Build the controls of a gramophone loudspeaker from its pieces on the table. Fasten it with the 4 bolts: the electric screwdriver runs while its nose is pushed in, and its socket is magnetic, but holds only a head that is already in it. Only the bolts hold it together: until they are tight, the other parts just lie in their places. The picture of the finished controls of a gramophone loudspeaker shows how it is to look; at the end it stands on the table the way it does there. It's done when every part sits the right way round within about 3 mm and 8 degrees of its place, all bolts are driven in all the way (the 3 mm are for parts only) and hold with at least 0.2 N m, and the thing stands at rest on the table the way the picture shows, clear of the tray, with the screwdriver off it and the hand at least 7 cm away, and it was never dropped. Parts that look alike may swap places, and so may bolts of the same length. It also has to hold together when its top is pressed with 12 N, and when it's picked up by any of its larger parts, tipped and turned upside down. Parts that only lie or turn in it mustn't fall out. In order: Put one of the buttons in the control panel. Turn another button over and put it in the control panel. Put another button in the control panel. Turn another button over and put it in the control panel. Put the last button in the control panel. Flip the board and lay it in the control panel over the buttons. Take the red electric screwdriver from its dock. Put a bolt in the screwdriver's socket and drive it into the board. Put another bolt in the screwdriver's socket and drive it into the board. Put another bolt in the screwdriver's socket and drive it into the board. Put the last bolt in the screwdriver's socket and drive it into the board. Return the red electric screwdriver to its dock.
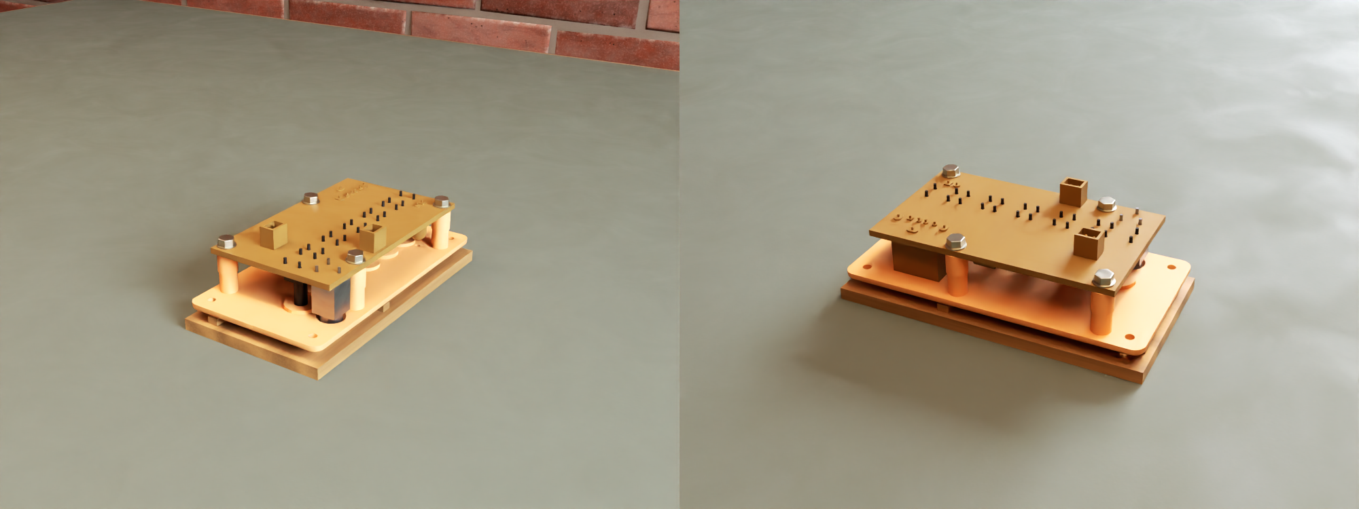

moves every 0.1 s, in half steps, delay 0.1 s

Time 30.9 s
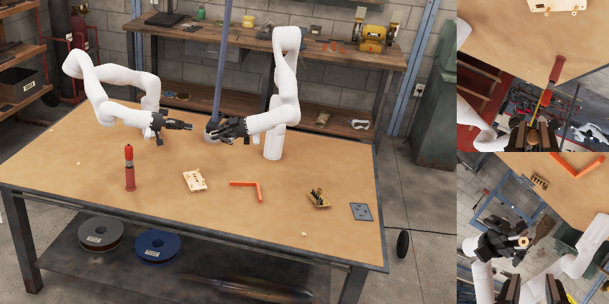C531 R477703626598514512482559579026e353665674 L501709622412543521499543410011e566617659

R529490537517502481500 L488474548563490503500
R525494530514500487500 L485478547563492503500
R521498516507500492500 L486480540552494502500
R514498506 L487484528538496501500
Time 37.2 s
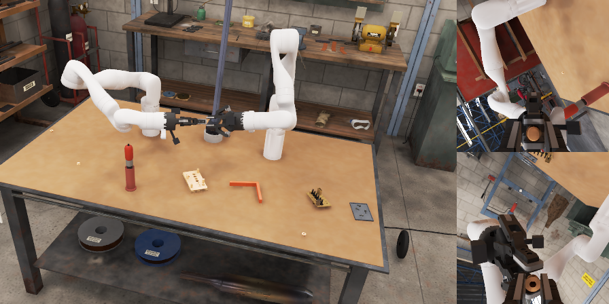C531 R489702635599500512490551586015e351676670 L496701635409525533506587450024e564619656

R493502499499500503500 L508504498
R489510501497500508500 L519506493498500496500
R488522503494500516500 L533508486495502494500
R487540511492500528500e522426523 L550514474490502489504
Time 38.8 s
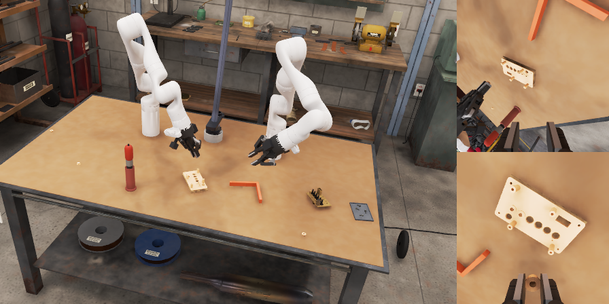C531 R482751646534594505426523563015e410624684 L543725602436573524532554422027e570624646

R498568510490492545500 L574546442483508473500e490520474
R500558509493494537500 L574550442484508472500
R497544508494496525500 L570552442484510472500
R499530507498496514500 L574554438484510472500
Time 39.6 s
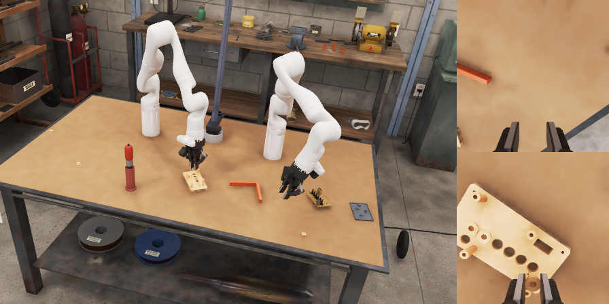C531 R481767648501600500417501556015e441629683 L575746577471595511535521409027e568635633

L572554447486510471500
L567556450487508473500
L557554457489508477500
L545544465490506480500
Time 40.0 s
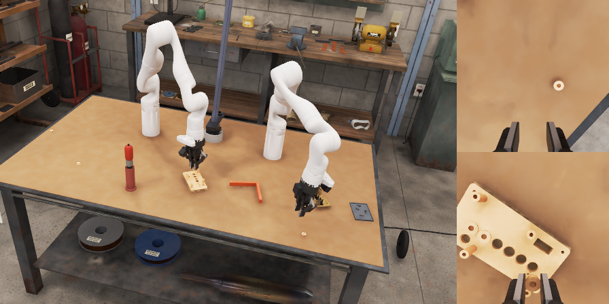C531 R481767649501600500417501556015e441629683 L590758565491600504532507405027e566643626

L528530475493504486500
L515522486496504491500
L507512492
L501506497499500498500
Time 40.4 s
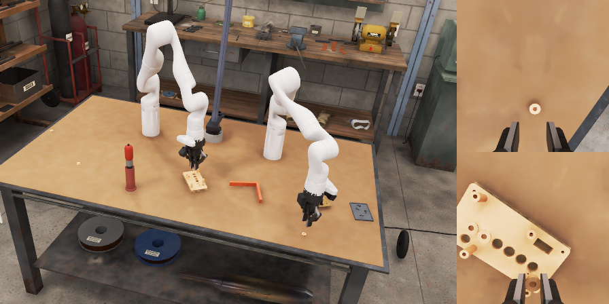C531 R481767649501600500417501556015e441629683 L596764561500600500528500404027e565648623

hold
hold
hold
hold
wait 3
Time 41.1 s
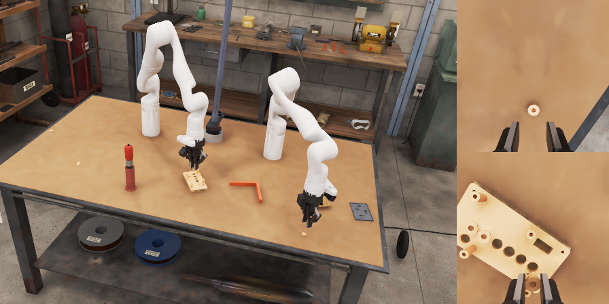C531 R481767649501600500417501556015e441629682 L596764561500600500529500404027e564648623

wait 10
R500502500 L500504500
R500508500 L500514500
R501514502 L500528500
R499520503 L499544498
R499524503 L501548497
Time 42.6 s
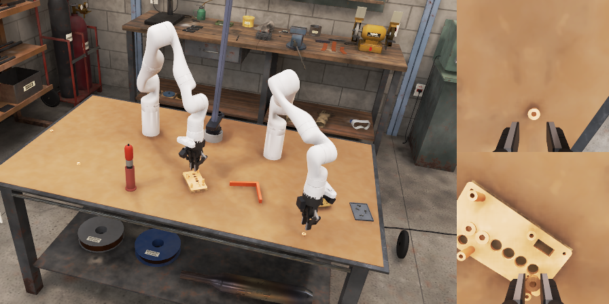C531 R481769649501600500417501556015e441629682 L596768561500600500529500404027e564649622

R500524500e516512492 L500544500
R502518499 L500530500
R500512500 L497518499
R500512500 L500510500
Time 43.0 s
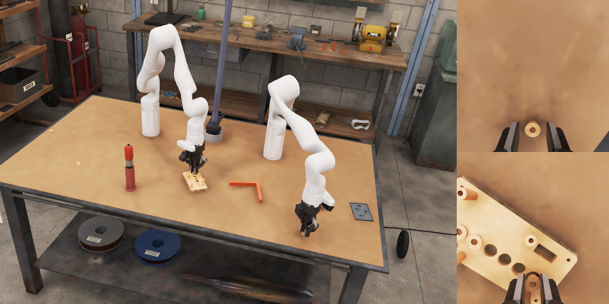C531 R481773649501600500417501556015e444631680 L596776560500600500528500404027e565654619

R500508500
R500504500501500502500
R500502500
hold
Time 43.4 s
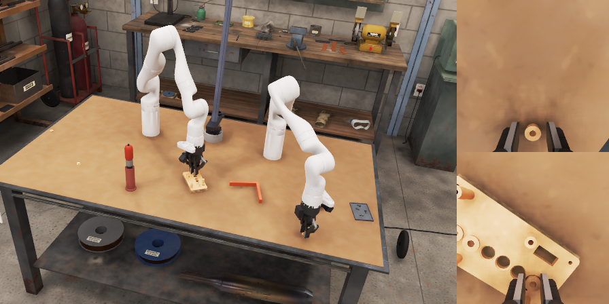C531 R481775649500600500417500556015e444632679 L596777560500600500529500404027e565654618

hold
L500500500500500500480
hold
hold
hold
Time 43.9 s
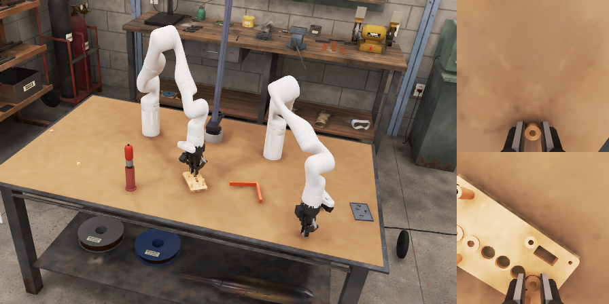C531 R481775649501600500417500556015e445632679 L596777560500600500529500404015e565654618

hold
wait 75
R500502500500500500515
R500502500500500500506
hold
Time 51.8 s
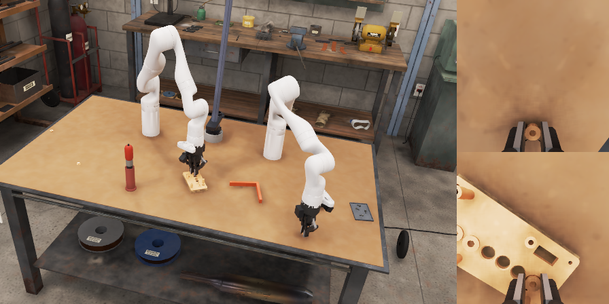C531 R481775649501600500417500556015e445632679 L596777560500600500529500404015e565654618

hold
hold
R498496501 L498494501
R498488501 L496486502
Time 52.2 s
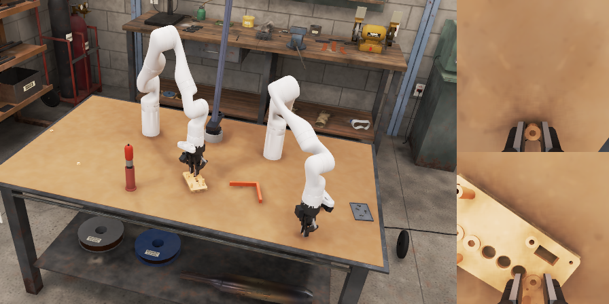C531 R481775649501600500417501556021e445632679 L596777560500600500529500404015e565654618

R500474500 L487476506500504500500
R500460500500502500500 L476472514500510500500
R494444501500512500500 L458470527500518500500
R485430501501524502507 L442468537499522498500
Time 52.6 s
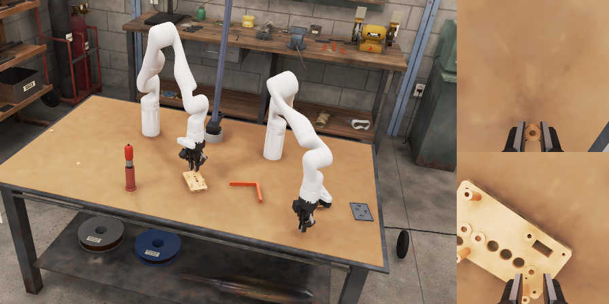C531 R481768649500600500418500558021e443630682 L592772563500600500524500403015e563651621

R471422500501540506500 L425474547500528500500
R459422502502554508500 L415480554502532499500
R448426503502564508500 L419484557502534499500
R442432504500570509500 L422488555500532500500
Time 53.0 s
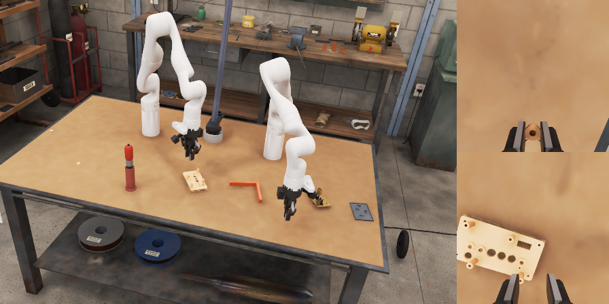C531 R474752649497600501441498581028e438622692 L576767573500600500502500400015e555641630

R438440505500572509500 L428490553500530500500
R436448504498572510500 L424490550500528500500
R428456503497572512500 L426488549502528499500
R427460504497570512500 L428490553502528499500e466476545
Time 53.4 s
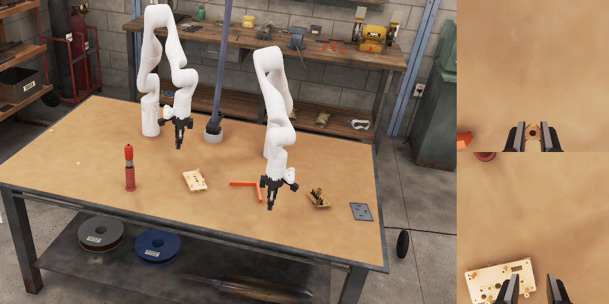C531 R461740650491600503491497599028e435616702 L560765584500600500480500402015e548633641

R424464503496570511500 L428490553500530500500
R421468502494570512500 L428490553500530500500
R420474505493570512500 L427492551500528500500
R419476506494570514500 L422494551500528500500
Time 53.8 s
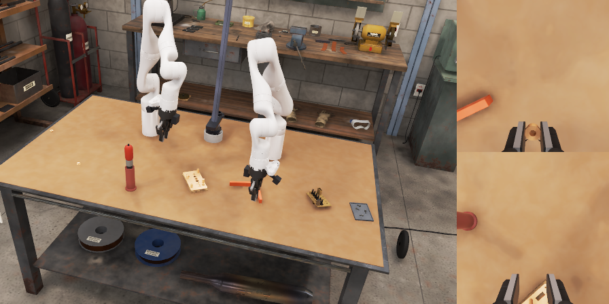C531 R444732651485599506542501591028e432613708 L545763595501600500460500409015e543628650

R419480506491570513500e502494517 L424494550500528500500
R418486504489570514500 L427492551500528500500
R418492504489570514500 L429494552501528502500
R415496503488570517500 L427496551501530502500
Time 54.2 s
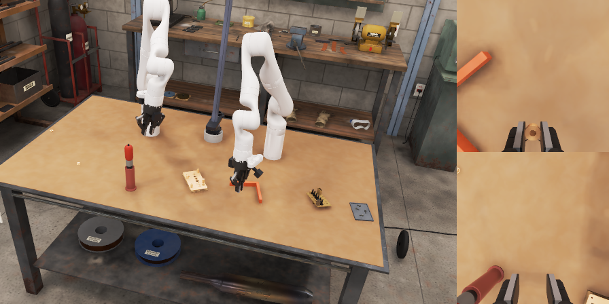C531 R427728652480598508581512557028e431611712 L529761606500600500441500419015e538625659

R414502506488568517500 L428500553502530499500
R416506505485568516500 L425500552500528500500
R416510505485568516500 L428500548500528500500
R419514506484568517500 L429502550500528500500
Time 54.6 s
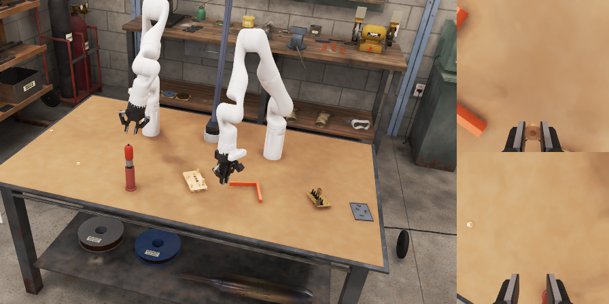C531 R409729652474596511596526508028e431611712 L513761617500600500425500433015e533623666

R418520504482568518500 L425504552500528500500
R419524501482568518500 L428508553500528500500
R423528502482566518500 L434510547500526500500
R426532502480566518500 L439514543500524500500
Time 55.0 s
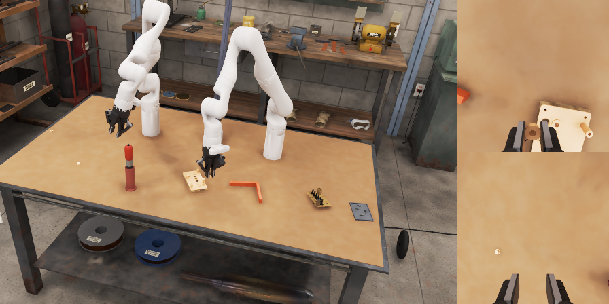C531 R391734653468594514583534457028e432613707 L498762628500600500413500450015e527624672

R424538503478566519500 L447516537500522500500
R420544505476568520500e524532444 L458516529500516500500
R421550507475570521500 L469512519501512502500
R424556508473572522500e533552426 L481512511
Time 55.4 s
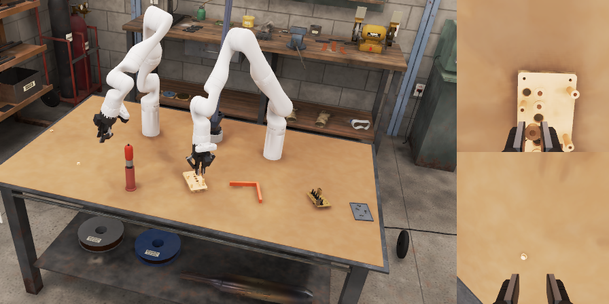C531 R374742654463591517545533417028e435619696 L488765635501600500407500463015e522626675

R426562507471572523500 L491510504
R432566506469570524500 L496506502500502500500
R437566504471568523500
R453560503474556519500
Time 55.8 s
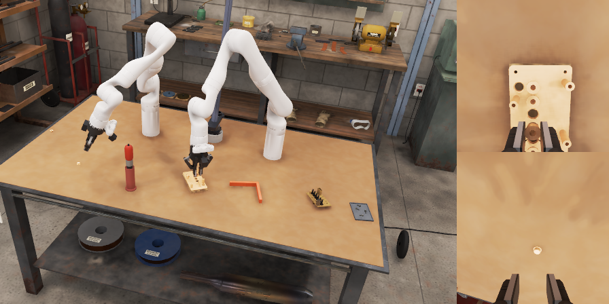C531 R359756655458589519491517402028e440631679 L486767636500600500406500466015e520628675

R463550502478544515500
R478536504486528509500
R487522504494514505500
R494510501497506504500
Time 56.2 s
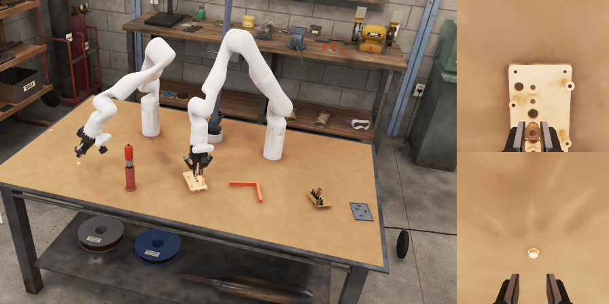C531 R351765656455587521462502408028e441643667 L486767636500600500406500466015e520628675

R498502501498502501500
hold
hold
hold
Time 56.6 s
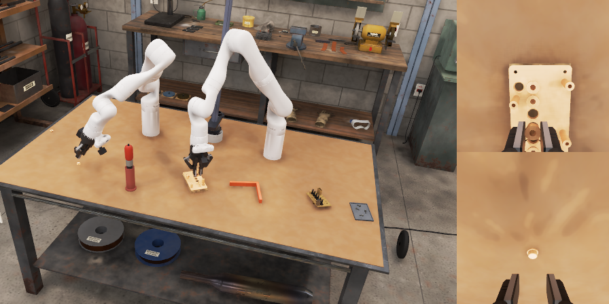C531 R351766656455587520460501408028e441644666 L486767636500600500406500466015e520628675

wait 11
R500502500
R496508502 L500504500
R491518504 L501512497
R484532508 L501520497
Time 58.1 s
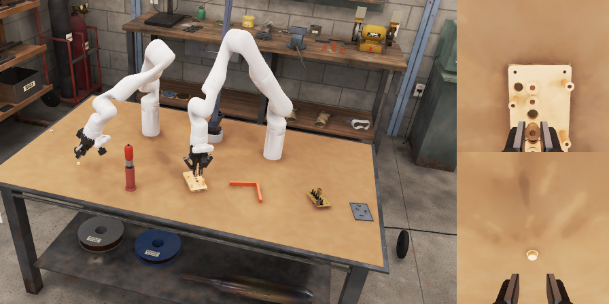C531 R350767656455587520460501408028e441645666 L486768636500600500406500466015e520628674

R482540509 L501522497
R482538509 L500522500
R487530506 L500518500
R491520504 L500516500
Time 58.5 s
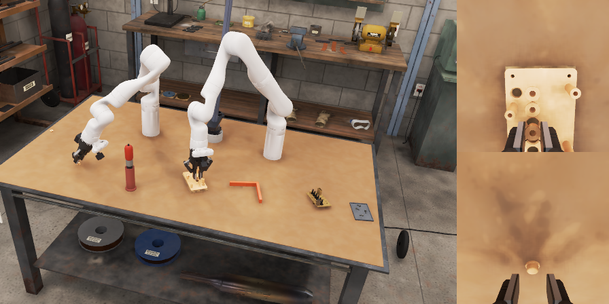C531 R347775658455587521460501408028e437649661 L486772636501600500406501466015e518630672

R495512503 L500512500
L500510500
L500506500
hold
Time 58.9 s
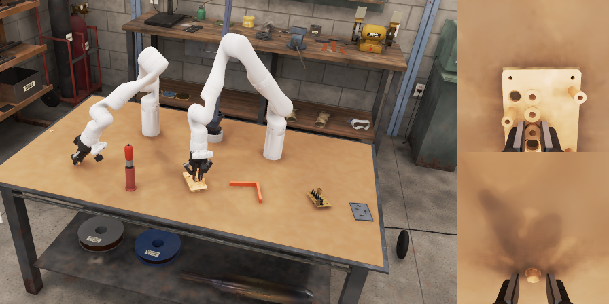C531 R346777659455587521460501408028e435651660 L486774636501600500406501466015e516631671

hold
L500502500500498500500
R500500500500500500481
hold
hold
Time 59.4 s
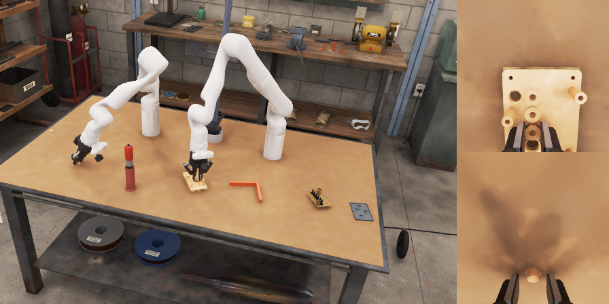C531 R346777658455587520460501408024e435651660 L486774636500600500406500465015e517631671

hold
hold
hold
R498500501500500500492
hold
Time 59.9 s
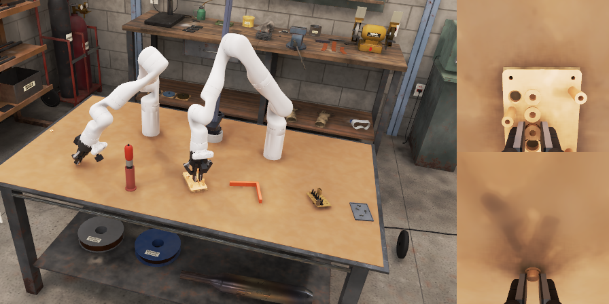C531 R346777658455587520460501408012e435651660 L486774636500600500406500465015e517631671

hold
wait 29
L500502500500500500514
L500502500500500500506
hold
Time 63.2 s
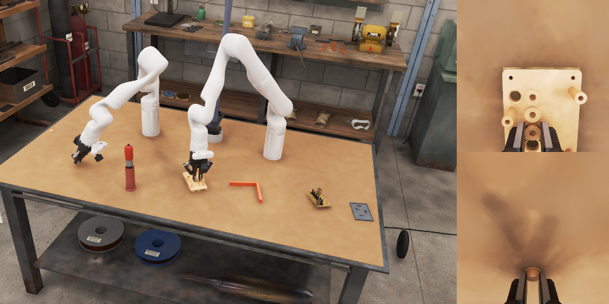C531 R346777659455587520460501408011e435650660 L486774636500600500406500465015e517631671

hold
hold
hold
hold
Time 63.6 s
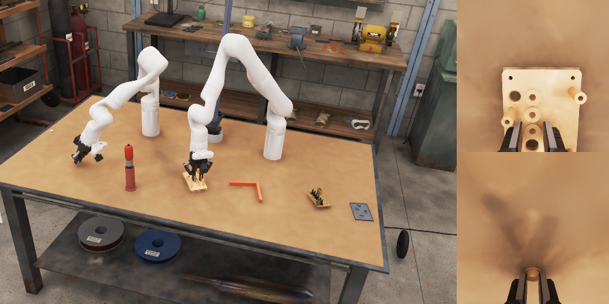C531 R346777659455587520460501408011e435650660 L486775636500600500406500465021e517631671

R502496499 L500498500
R502490499 L500492500
R508480498498502496500 L499478498
R517472498498504492500 L499464498
R532462493496508487500 L499454498503500505500
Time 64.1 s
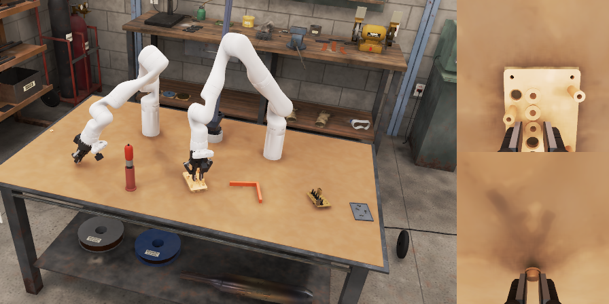C531 R346775658456587520460501408011e435649661 L486773636500600500406500465021e517630672

R550456494494512478500 L499446498507500510505
R567452492493514472500 L500444496513498518500
R582454491492518464500 L499446498520498528500
R590460488491520462500 L501452497525498533500
